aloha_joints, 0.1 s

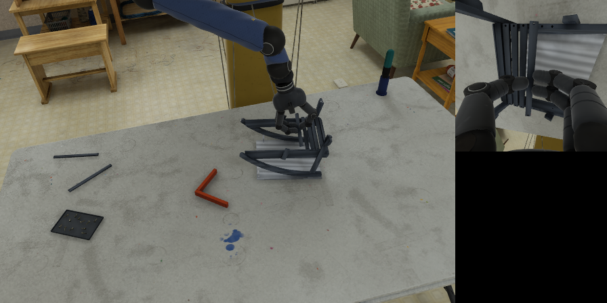R joints 83 33 -102 91 -59 -1 -109, 822 -89 146, 8 27 -96, -24 -93 -28, 5, tips 0 -16 159, 15 12 160, -15 12 160. Torso joints 839. Base. Camera 1864 -512 1038, -74 11 -66, 21 97 -7
[1.448, 0.583, -1.789, 1.595, -1.022, -0.024, -1.898, 0.03, 0.000, -0.016, 0.159, 0.015, 0.012, 0.160, -0.015, 0.012, 0.160, 0.839, 0.000, 0.000, 0.000]

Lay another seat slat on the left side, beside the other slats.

[1.448, 0.583, -1.789, 1.595, -1.022, -0.024, -1.898, 0.00, 0.000, -0.011, 0.156, 0.015, 0.007, 0.157, -0.015, 0.008, 0.159, 0.839, 0.000, 0.000, 0.000]
